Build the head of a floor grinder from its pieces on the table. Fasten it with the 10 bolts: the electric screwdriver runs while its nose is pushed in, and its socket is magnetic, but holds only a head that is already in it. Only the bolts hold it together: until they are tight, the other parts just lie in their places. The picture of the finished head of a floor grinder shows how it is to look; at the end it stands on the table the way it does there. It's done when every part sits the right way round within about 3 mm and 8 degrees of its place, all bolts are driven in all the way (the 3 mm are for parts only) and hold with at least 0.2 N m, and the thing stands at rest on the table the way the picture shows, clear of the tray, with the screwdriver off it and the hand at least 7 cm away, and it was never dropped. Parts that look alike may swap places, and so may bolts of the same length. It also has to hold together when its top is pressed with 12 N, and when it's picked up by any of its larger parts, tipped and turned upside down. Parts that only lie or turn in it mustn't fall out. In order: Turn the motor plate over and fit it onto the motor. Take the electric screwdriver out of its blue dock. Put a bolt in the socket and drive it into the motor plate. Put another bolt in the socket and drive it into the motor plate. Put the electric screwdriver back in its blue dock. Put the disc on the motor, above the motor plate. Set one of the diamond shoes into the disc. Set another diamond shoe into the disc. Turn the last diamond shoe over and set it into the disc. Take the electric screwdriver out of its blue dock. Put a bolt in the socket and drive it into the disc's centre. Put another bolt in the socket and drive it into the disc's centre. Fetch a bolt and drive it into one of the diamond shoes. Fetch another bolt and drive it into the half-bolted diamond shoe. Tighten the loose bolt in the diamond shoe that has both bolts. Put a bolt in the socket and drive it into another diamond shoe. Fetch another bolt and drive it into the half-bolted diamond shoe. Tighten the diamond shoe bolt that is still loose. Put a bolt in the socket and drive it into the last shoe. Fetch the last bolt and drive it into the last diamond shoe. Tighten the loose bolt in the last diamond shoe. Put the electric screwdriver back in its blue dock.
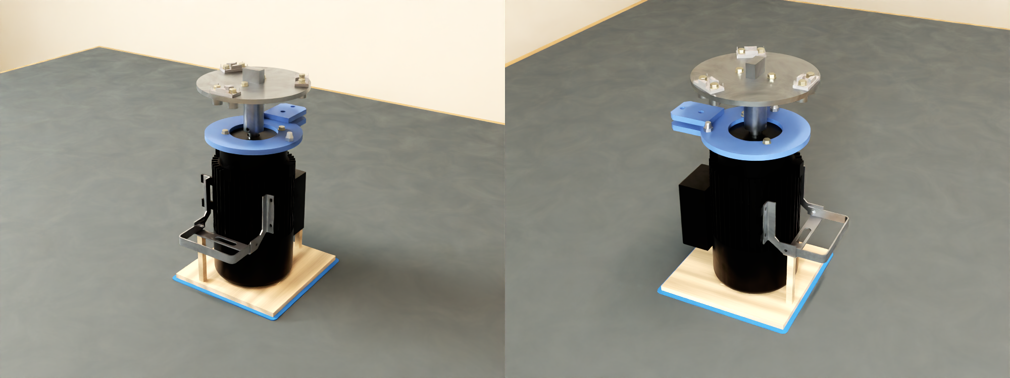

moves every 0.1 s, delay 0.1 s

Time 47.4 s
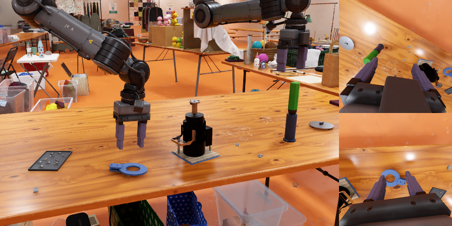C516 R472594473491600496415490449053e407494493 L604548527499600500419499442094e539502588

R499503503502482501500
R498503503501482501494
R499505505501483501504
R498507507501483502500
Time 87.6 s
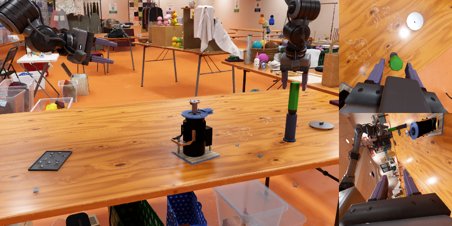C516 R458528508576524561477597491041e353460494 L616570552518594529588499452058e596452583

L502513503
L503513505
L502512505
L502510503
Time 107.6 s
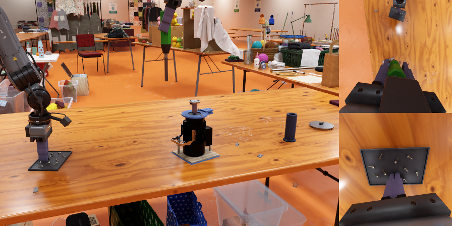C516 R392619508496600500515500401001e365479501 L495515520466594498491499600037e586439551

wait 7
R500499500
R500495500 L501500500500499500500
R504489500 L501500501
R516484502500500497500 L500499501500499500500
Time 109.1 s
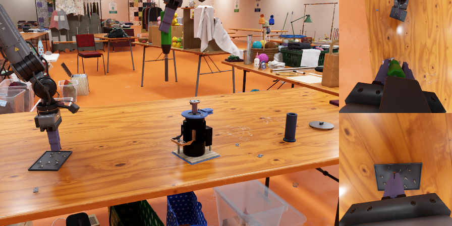C516 R406610509509600500514499401001e362474499 L495515520466594497488499599037e586439552

R542482507501501481500
R541482506501501481500
R540482505502501481500
R541481505502501481500
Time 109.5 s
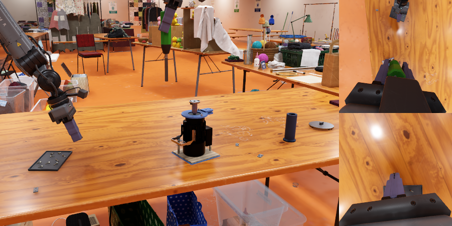C516 R424602512537593502512497401001e360472499 L495515520466594497488499599037e586439552

R541480505501501481500
R541480506501501481500
R540480506501500481500
R540480506502500482500
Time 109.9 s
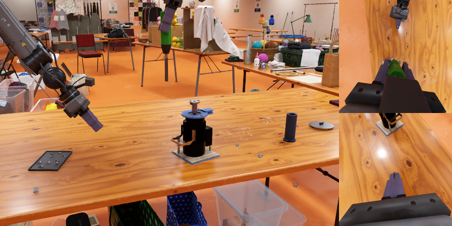C516 R443593515562578503510496401001e360473500 L495515520466594497488499599037e586439552

R540480506502501482500
R540479506502501481500
R539479507502500481500
R539479506501500481500
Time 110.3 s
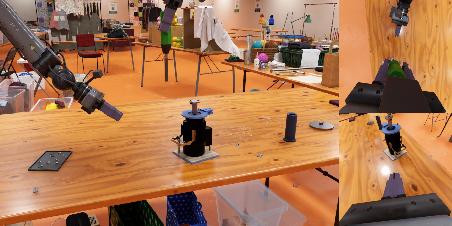C516 R461584518582558505508496400001e363478503 L495515520466594497488499599037e586439552

R539479505501501481500
R538478505502501482500
R538478505502500482500
R539479506502500484500
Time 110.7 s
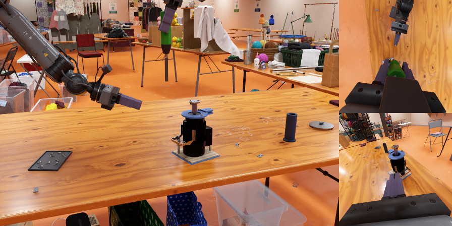C516 R478574520595532505506497400001e370485507 L495515520466594497488499599037e586439552

R538480506501500487500
R533483504500500493500
R526488502500500498500
R518492502
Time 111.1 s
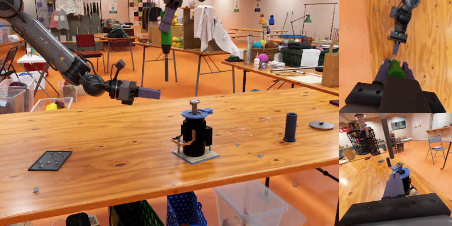C516 R494566522598517505506497400001e378491510 L495515520466594497488499599037e586439552

R511496501
R505498500
hold
hold
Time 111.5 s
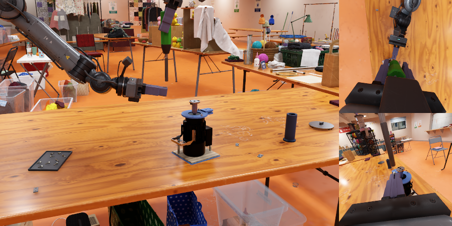C516 R499564522598517505506497400001e380492510 L495515520466594497488499599037e586439552

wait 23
L500500500
L498503501
L497505502
L498505501
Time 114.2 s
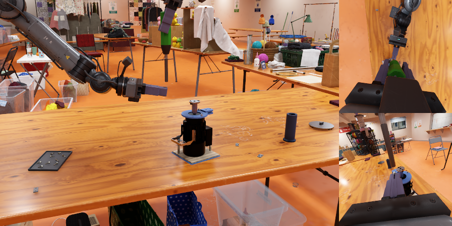C516 R499564523598517505506497400001e380492509 L495516520466594497488499599037e586440552

L500505500
L500504499
L500503499
L500501500
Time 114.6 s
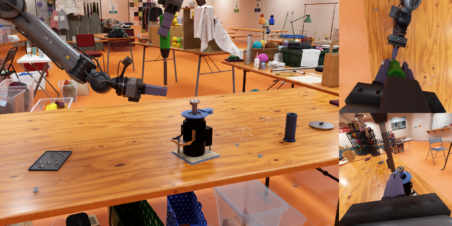C516 R499564523598517505506497400001e380492509 L494519520466594497488499599037e585442552

L501501500
L501501500
L500501500
L500502500
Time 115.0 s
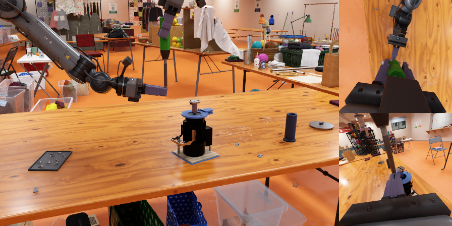C516 R499564523598517505506497400001e380492509 L494520520466594497488499599037e585442552

L500503500
L500503500
L500503500
L500504500
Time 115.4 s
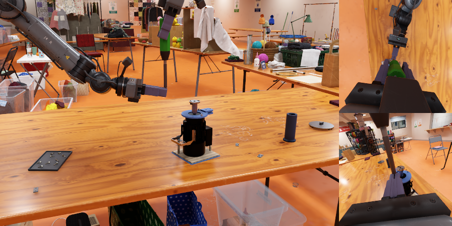C516 R498565523598518505506497400001e380492509 L494520520466594497488499599037e585443552

hold
hold
L500501500
L500499500
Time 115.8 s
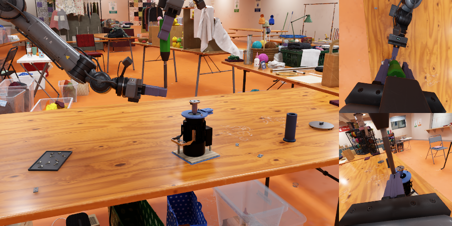C516 R498565522598518505506497400001e380492509 L494521520466594497488499599037e585443552

L501498500
L501498500
R500499500500500499500
R499500500
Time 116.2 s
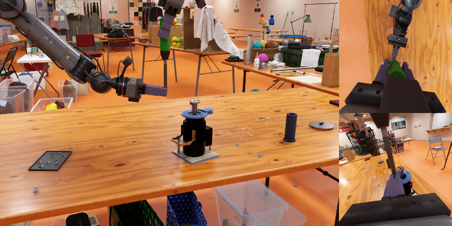C516 R499564523598517505506497400001e380492509 L495520520466594497488499599037e585442552

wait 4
R500499500
L500501500
L500502500
L500503500
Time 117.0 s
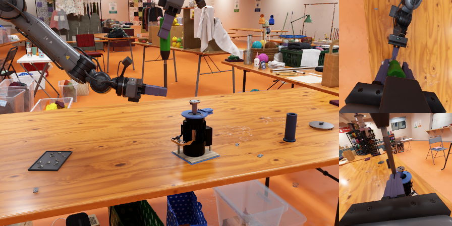C516 R498564523598517505506497400001e380492510 L494520520466594497488499599037e585443552

L500504500
L500504500
L500504500
R500498500 L500503500500500500500
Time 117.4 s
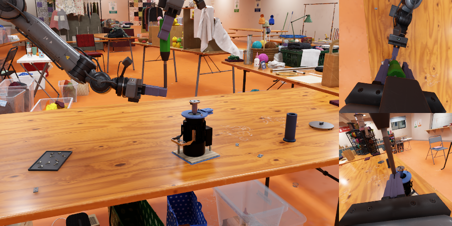C516 R498565523598518505506497400001e380492510 L494521520466594497488499599037e585443552

R500497500 L500501500
R501497500 L501499500
R501499500 L501497500
R500498500 L500498500
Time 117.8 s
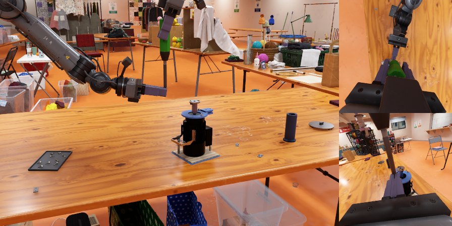C516 R498564523598517505506497400001e380492510 L494521520466594497488499599037e585443552

L499499500
hold
hold
hold
hold
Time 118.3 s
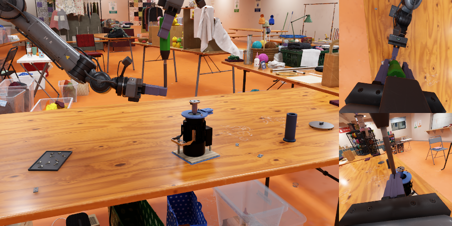C516 R498564523598517505506497400001e380492510 L494520520466594497488499599037e585443552

hold
L500498500
L500496500
L500492500
R500501500 L500489500
L501489499
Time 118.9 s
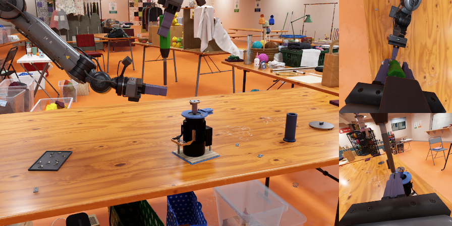C516 R498564523599516505506497400001e380492510 L494518520466594497488499599037e585442552

R500501500 L501492499
L500495500e501494498
hold
hold
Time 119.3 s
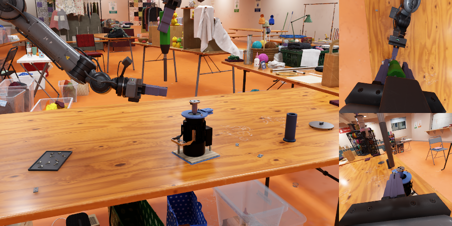C516 R499564523599516505506497400001e380493510 L494515520466594497488499599037e585439551

hold
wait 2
R500500500500500499500 L501499499500500501500
R500500500500500497500 L502499499
R501500499501500495500 L503498499500500501500
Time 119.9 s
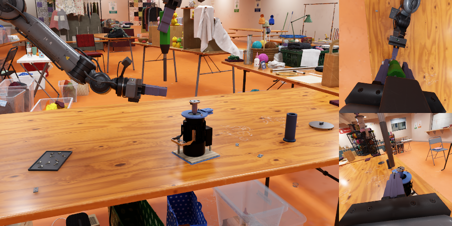C516 R498564523599515505506497400001e380493510 L495515520465594497488499599037e586439551

R501500499501500494500 L502498500500500501500
R501500499500500495500
R500500500500500497500
L500499499
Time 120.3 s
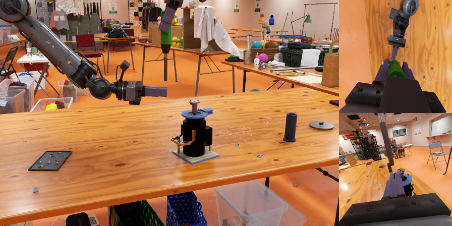C516 R499564522600508506506497400001e382495511 L495515520464593497488499599037e587439553

hold
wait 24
L499502500
L498505500
L499506500
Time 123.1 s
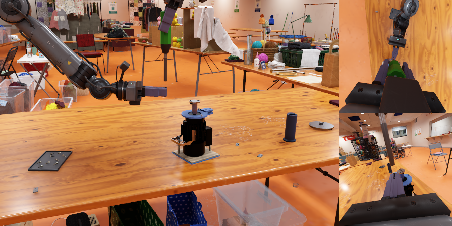C516 R499564522600507506506498400001e382495512 L495515520464593497488499599037e586440553

L500506500
L500505500
L500503500
L500502500
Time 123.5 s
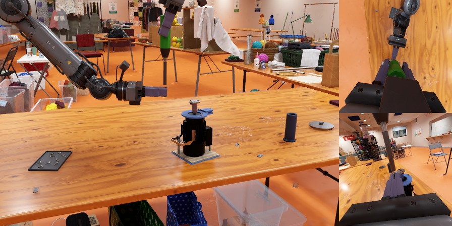C516 R499564522600507506506498400001e382495512 L495518520464593497488499599037e586442553

L501501500
L501501500
L500501500
L500502500
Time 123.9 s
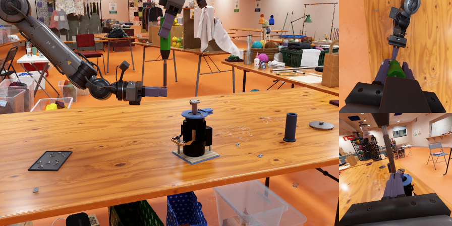C516 R499564522600507506506498400001e382495512 L495519520464593497488499599037e586442553

L500502500
L500502500
R501499500 L500503500
L500504500
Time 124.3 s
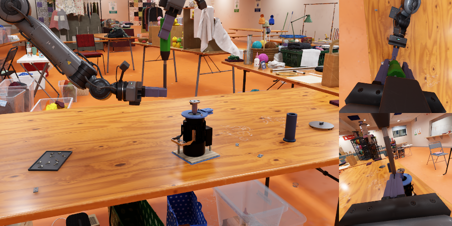C516 R499565522600508506506498400001e382495512 L495520520464593497488499599037e586443553

hold
L500503500
hold
L500500500
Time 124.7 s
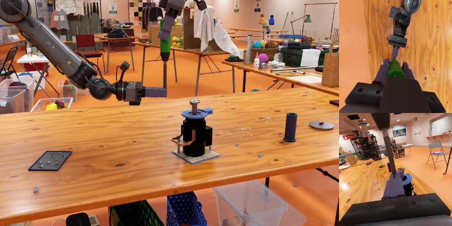C516 R499565522600508506506498400001e383495512 L495521520464593497488499599037e586443553

L500498500
L500498500
L500498500
hold
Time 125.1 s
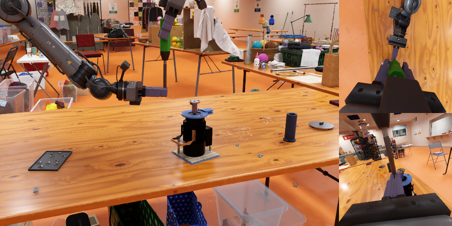C516 R499564522600508506506498400001e382495512 L495520520464593497488499599037e586443553

hold
hold
hold
hold
